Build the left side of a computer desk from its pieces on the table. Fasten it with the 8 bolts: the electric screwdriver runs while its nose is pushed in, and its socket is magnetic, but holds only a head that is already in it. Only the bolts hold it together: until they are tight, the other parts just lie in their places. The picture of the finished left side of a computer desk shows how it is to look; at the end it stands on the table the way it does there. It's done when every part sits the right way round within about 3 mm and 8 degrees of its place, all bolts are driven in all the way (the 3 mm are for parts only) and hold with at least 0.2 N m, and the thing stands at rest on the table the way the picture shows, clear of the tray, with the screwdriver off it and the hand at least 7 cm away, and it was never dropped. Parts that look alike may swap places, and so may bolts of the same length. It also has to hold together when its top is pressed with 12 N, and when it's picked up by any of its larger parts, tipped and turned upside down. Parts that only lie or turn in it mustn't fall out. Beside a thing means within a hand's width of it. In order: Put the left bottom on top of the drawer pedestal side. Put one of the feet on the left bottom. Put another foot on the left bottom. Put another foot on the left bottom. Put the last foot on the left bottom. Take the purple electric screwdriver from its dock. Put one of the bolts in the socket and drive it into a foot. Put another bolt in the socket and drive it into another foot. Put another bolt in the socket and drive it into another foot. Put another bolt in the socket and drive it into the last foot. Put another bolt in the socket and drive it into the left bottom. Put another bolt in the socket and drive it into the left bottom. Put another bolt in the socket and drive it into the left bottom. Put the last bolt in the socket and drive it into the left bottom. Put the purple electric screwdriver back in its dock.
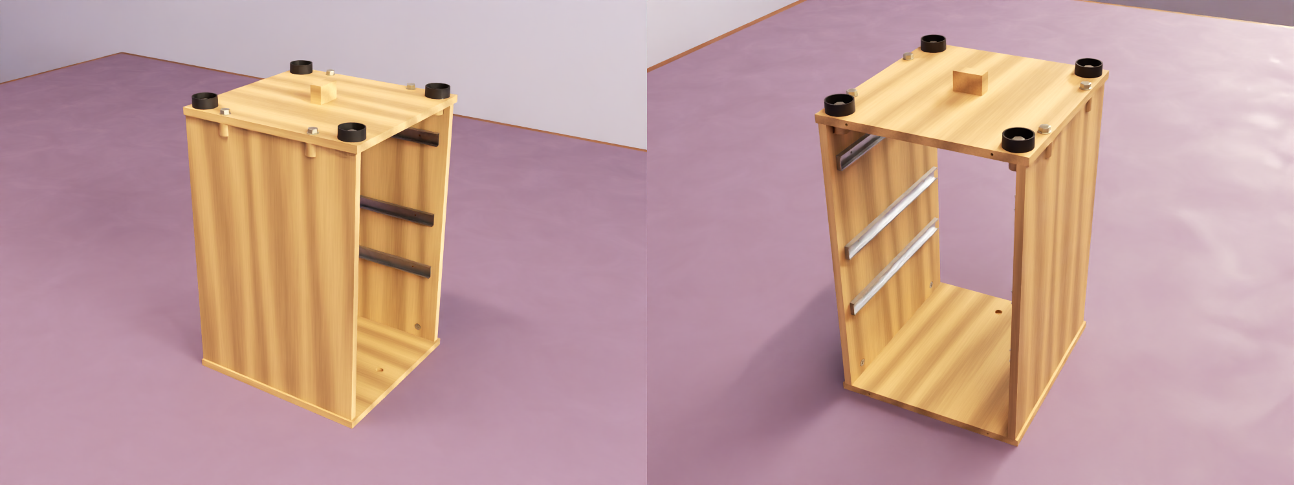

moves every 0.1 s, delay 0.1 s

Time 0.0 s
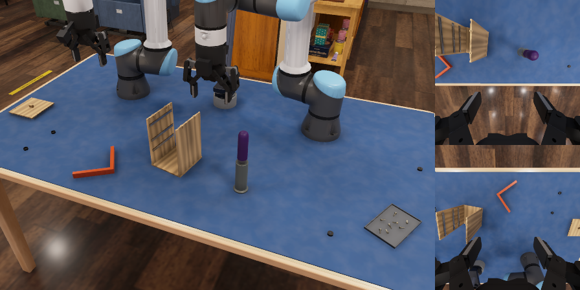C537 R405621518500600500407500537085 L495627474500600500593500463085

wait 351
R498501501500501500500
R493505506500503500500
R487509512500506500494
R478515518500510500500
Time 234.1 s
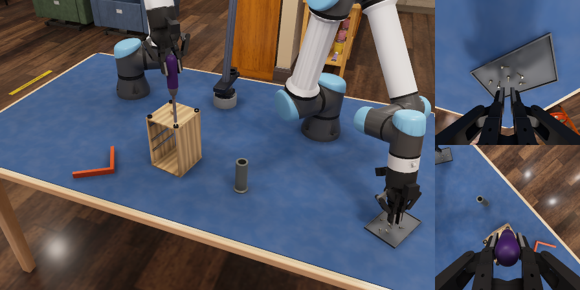C537 R469615494516594469410500456031 L623701435505597476597501522010

L500506500
L500504500
hold
L500501500
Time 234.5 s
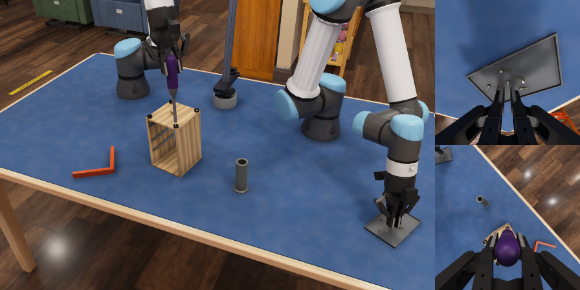C537 R469615494516594469410500456031 L623704435505597475597500522010

hold
hold
hold
hold
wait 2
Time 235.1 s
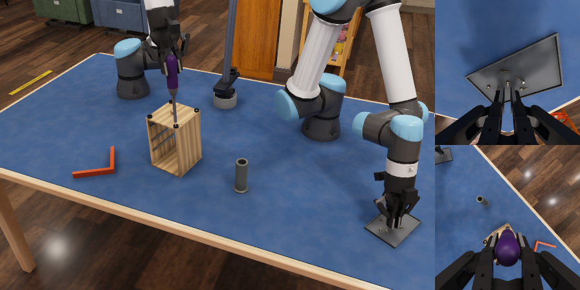C537 R469615494516594469410500456031 L623704435505597475597500522010

hold
hold
hold
hold
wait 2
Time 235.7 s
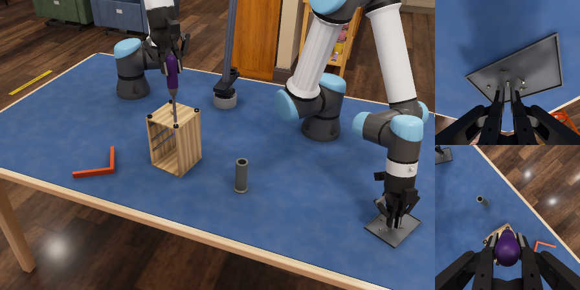C537 R469615494516594469410500456031 L623704435505597475597500522010

hold
hold
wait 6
R500500500
R500501500
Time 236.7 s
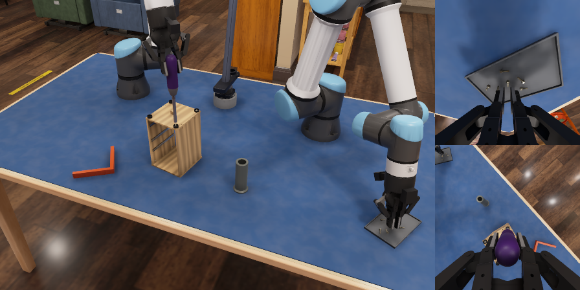C537 R469615494516594469410500456031 L623704435505597475597500522010

R501501500
R501501500
R500502500
R499503500
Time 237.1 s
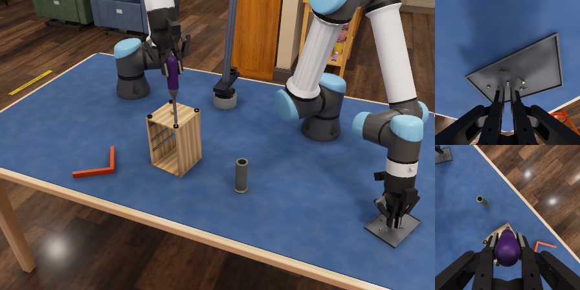C537 R469616494516594469410500456031 L623704435505597475597500522010

hold
hold
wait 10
R501500500
R501501499
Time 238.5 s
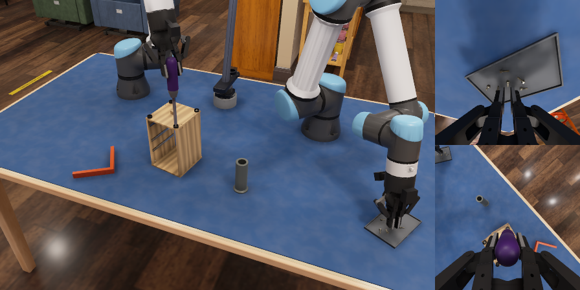C537 R469617494516594469410500456031 L623704435505597475597500522010

R500501499
R500501500
R500502500
R500502500
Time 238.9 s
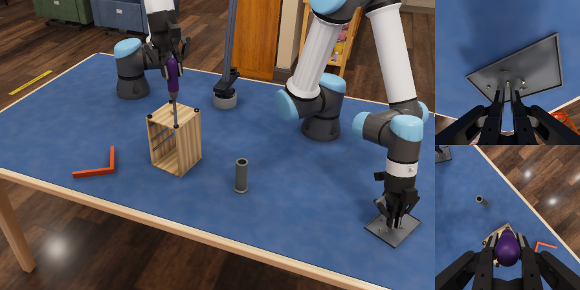C537 R469618494516594469410501456031 L623704435505597475597500522010

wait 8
R500501500
hold
hold
hold
R500500500
R499499500
hold
R500500500
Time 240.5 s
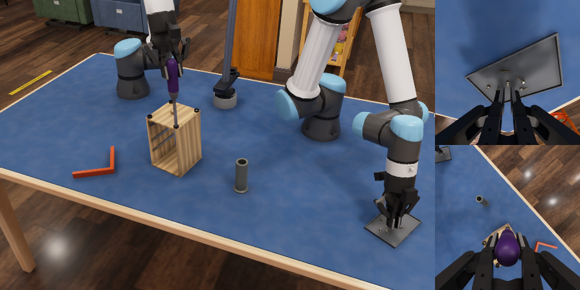C537 R469618494516594469410501456031 L623704435505597475597500522010

hold
hold
R500500500
hold
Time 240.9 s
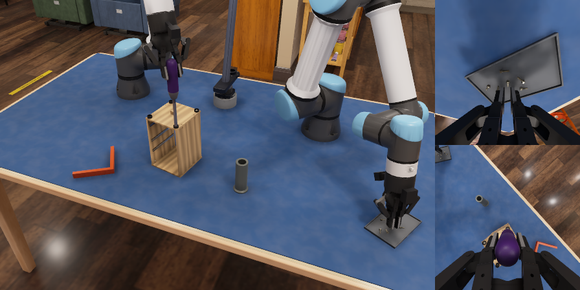C537 R469618494516594469410501456031 L623704435505597475597500522010

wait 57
L501500500
L501501500
L500503500
L500503500
L500503500
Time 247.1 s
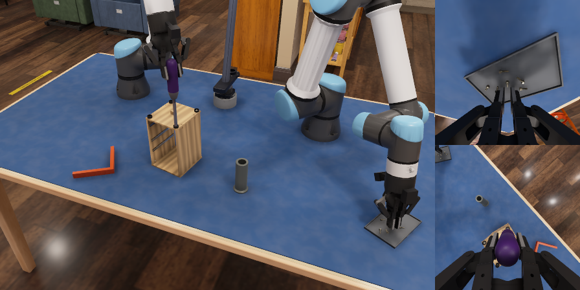C537 R469618494516594469410501456031 L624705435505597475597500522010

L500503500
L500503500
L501503500
L501503500
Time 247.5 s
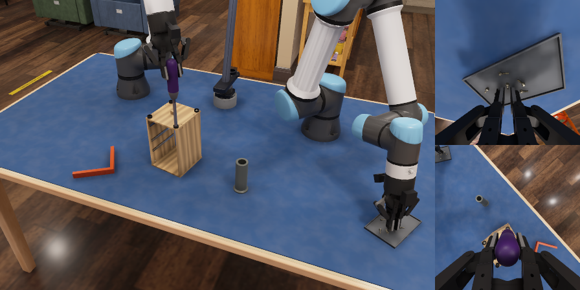C537 R469618494516594469410501456031 L624706435505597475597500522010

R500499500 L500500500
hold
hold
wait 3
L500500500500500500495
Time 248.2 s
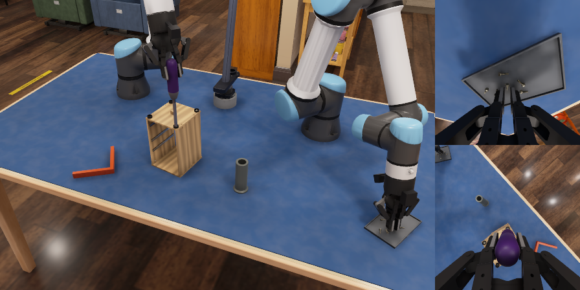C537 R469618494516594469410501456031 L624706435505597475597500522010

L500501500499500500495
hold
hold
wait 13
R500500500 L499497500
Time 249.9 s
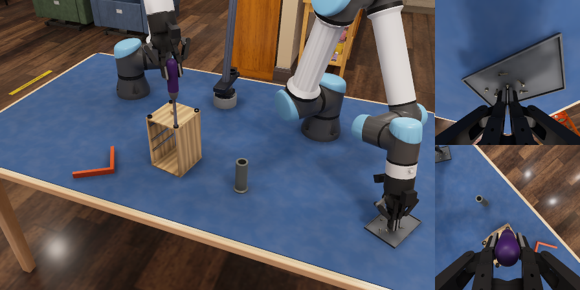C537 R469618494516594469410501456031 L624706435506596474597500522002

L498489501
R500502500 L491480505501498503500
R500503500 L479476511502495507500
R500504500 L467476516502493509500
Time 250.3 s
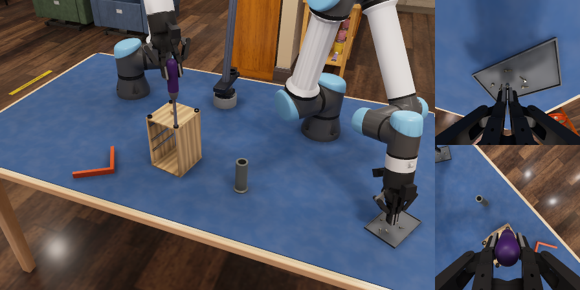C537 R469618494516594469410501456031 L619699438502597476596505526002

L459479521503491512500
L455482523503490514500
L454484524504490514500
L454484524505490513500
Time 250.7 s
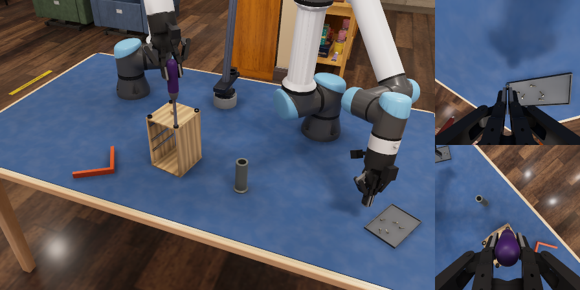C537 R469618494516594469410501456031 L600691448487597479589521540002

L455483524505490514500
L455484525506490514500
L455484524506491514500
R500504500 L454484523506491514500
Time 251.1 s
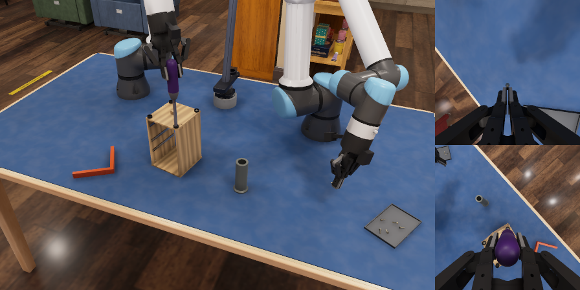C537 R469618494516594469410501456031 L581683458472594483577533555002

L454484523507491514500
L453483523508491513500
L453482523508491513500
L454482524508491513500
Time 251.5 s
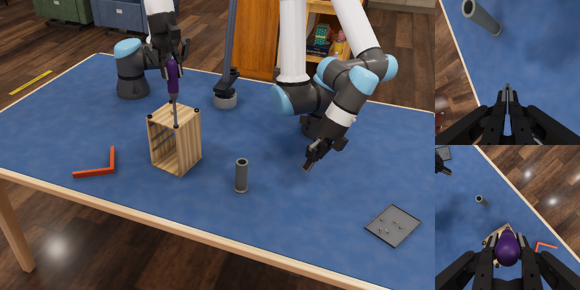C537 R469618494516594469410500456031 L563677467458590487563539567002

L455482525509491513500
L455483525509492513500
L455483525509492514500
L454483524510492513500
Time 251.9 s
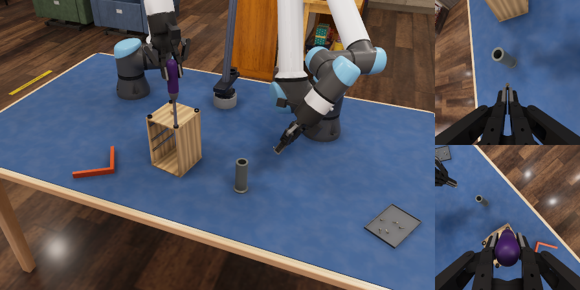C537 R469619494516594469410500456031 L543669478444582491545540580002

L455483523510492513500
L455483524510492513500
L455483524510493513500
L455483524511494512500
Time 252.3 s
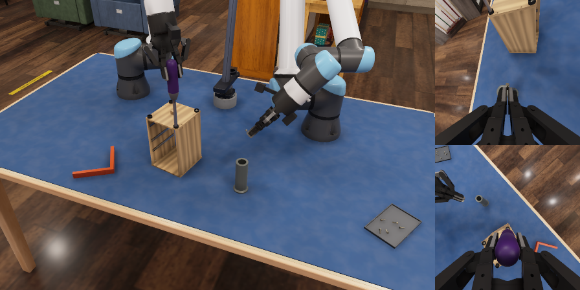C537 R469619494516594469410500456031 L521661490430571495526532591002

L455483523511494512500
L454483523511494513500
L454483524512494513500
L455483524512494512500
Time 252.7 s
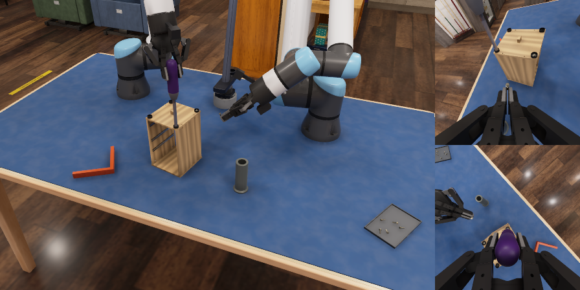C537 R469618494516594469410500456031 L501654501419559499513519597002

L454484524512495512500
L454488522511496511500
L455495518509497510500
L459502513506498508500
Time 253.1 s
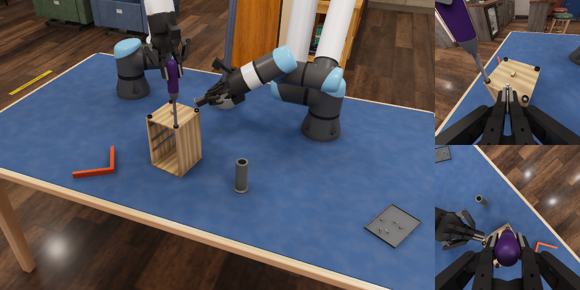C537 R469618494516594469410500456031 L484649509413549502505505600002

L463509509504499506500
L470512505503500504500
L478512502
L486508501
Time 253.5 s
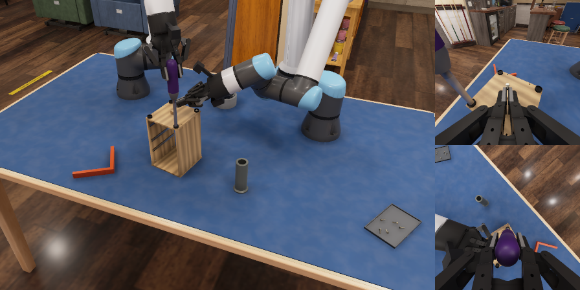C537 R469618494516594469410500456031 L468653513410544503503500600002

L493506500
L497503500
L498501500
hold
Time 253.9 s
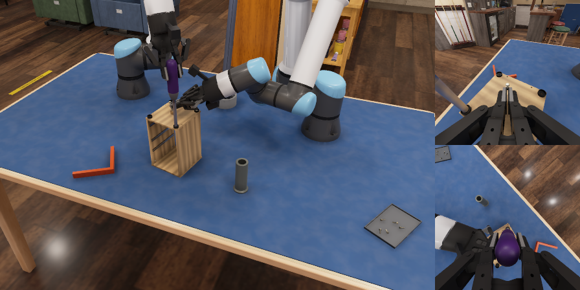C537 R469618494516594469410501456031 L466654513410543503503500600002

hold
hold
hold
hold
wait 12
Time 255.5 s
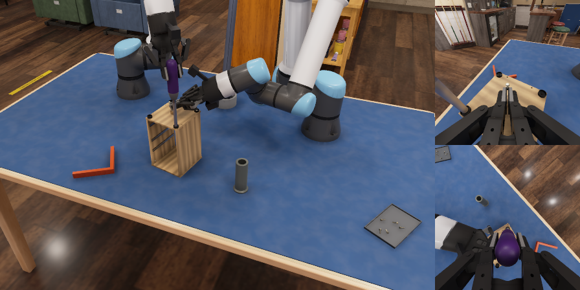C537 R469619494516594469410500456031 L466655513410543503503500600002

hold
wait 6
R500504500 L500501500
R500505500 L500503500
R500505500 L500504500
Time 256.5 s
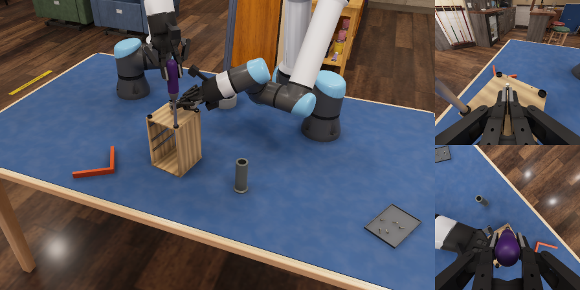C537 R469619494516594469410500456031 L466655513410543503503500600002

R500505500 L500504500
L500505500
R500505500 L500507500
L500508500
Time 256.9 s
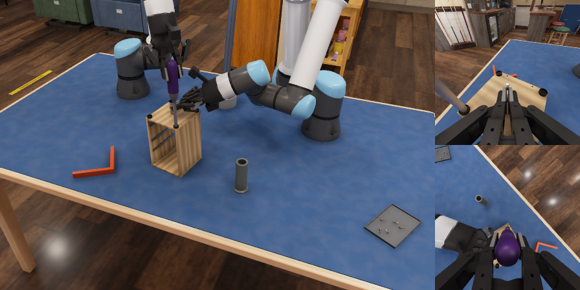C537 R469619494516594469410500456031 L466656513409542503504500600002

hold
R500505500 L500507500
hold
R500505499 L500506500
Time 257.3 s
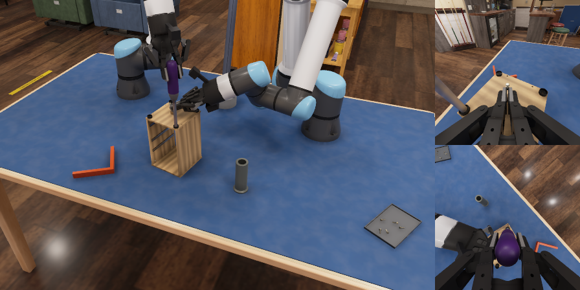C537 R469619494516594469410500456031 L466656513409541503504501600002

hold
R500505500
R500505500 L500507500
hold
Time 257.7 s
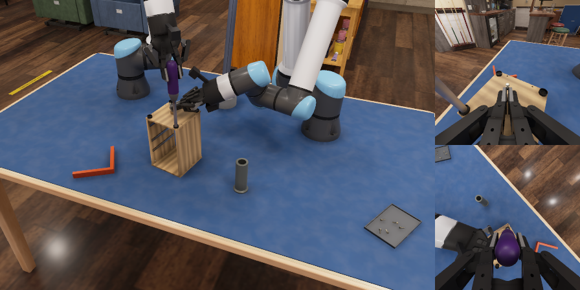C537 R469619494516594469410500456031 L466656513409542503504500600002

R500505500
L500506500
R500505500
hold
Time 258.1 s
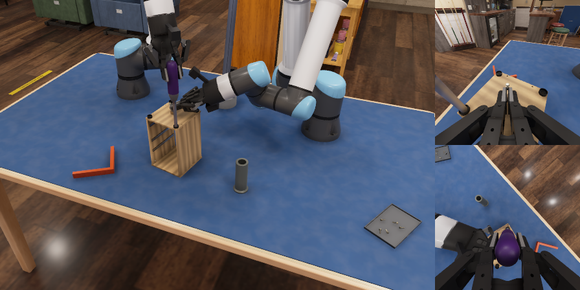C537 R469619494516594469410500456031 L466656513409542503504500600002

L500507500
R500506500
hold
L500506500
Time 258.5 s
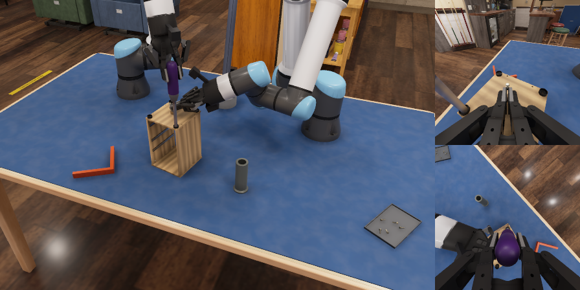C537 R469620494516594469410500456031 L466656513409541503504501600002

R500504499
hold
R500505500 L500507500
R500506500
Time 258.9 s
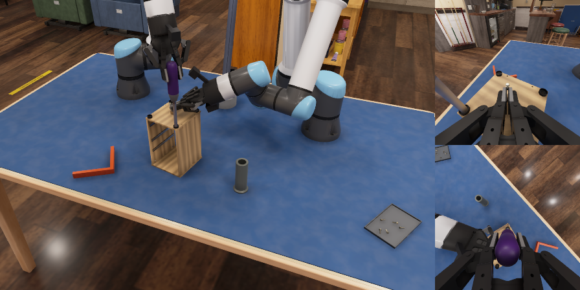C537 R469620494516594469410501456031 L466656513409542503504501600002

hold
L500506500
hold
R500505500
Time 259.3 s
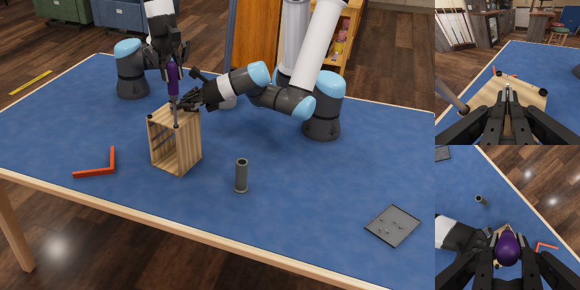C537 R469620494516594469410500456031 L466656513409542503504500600002

R500506500
L500507500
hold
hold
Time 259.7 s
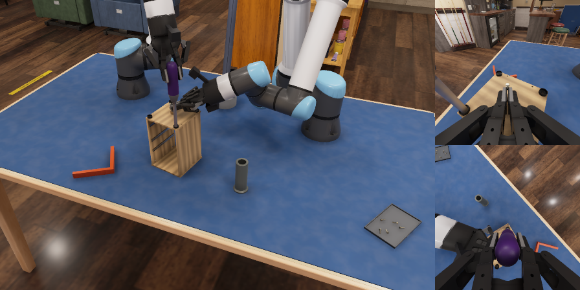C537 R469620494516594469410500455031 L466656513409542503504500600002

L500506500
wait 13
R500502500
R500496500
R500491500
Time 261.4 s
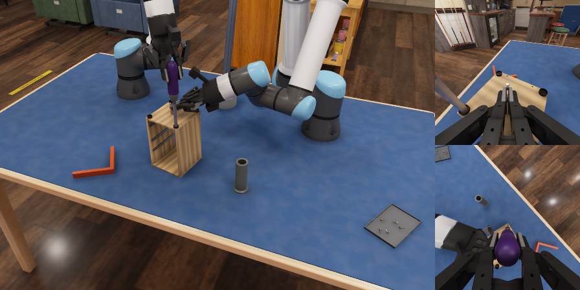C537 R469619494516594469410500456031 L466656513409542503504500600002

R500485500
R500473500 L500505500
R500465501 L500502500
R497468509500499500500 L500500500
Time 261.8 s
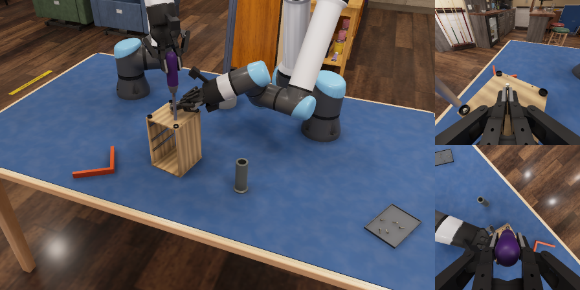C537 R469609494516594469410500456031 L466656513409542503504500600002

R494476518500497500500 L500498500
R493487524500496500500 L500498500
R492497525500495500500
R492501524500496500500
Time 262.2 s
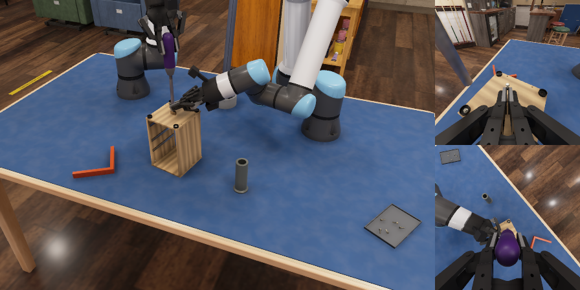C537 R466603503518594470413500451031 L466655513410543503503500600002

R492501523501496500500
R494500518
R496499512500498500500
R498499507
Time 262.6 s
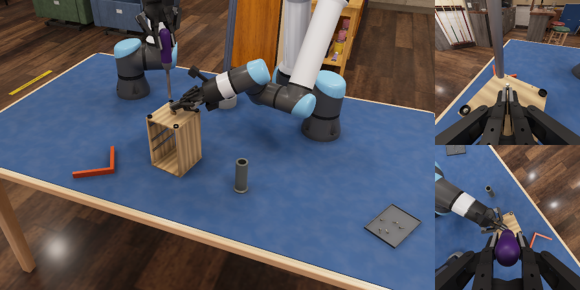C537 R463603511519594471415501447031 L466655513410543503503500600002

R499499504
hold
hold
hold
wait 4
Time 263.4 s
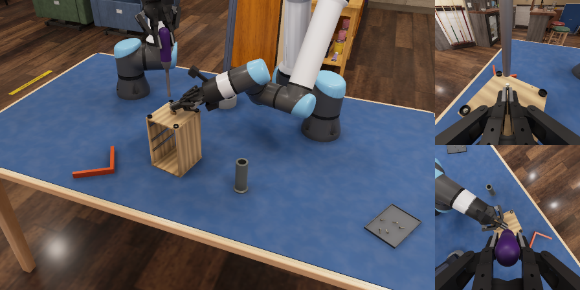C537 R463603512519594471415501447031 L466655513410543503503500600002

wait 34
R500501500
R500506500500501500500
R500510501500503500500
R499510501500503500500
R499506500500503500500
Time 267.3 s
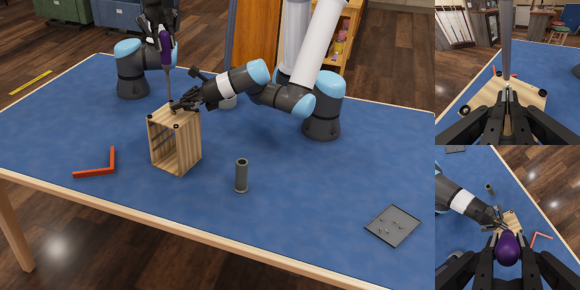C537 R463606512518594471414501448031 L466655513410543503503500600002

R500504500 L500499500
R500502500
R500501500
hold
